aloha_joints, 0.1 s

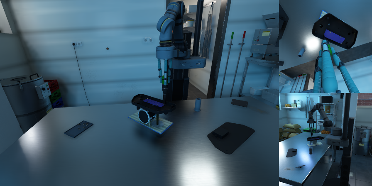R joints 29 0 31 91 -20 71 -71, 531 -263 273, -4 2 -100, 37 -93 -3, 35. Torso joints 819. Base. Camera 1288 -439 512, -93 2 -37, 5 100 -5
[0.506, 0.004, 0.547, 1.587, -0.344, 1.232, -1.232, 0.28, 0.819, 0.000, 0.000, 0.000]

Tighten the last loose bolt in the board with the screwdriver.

[0.503, 0.005, 0.556, 1.593, -0.350, 1.219, -1.218, 0.00, 0.818, 0.000, 0.000, 0.000]
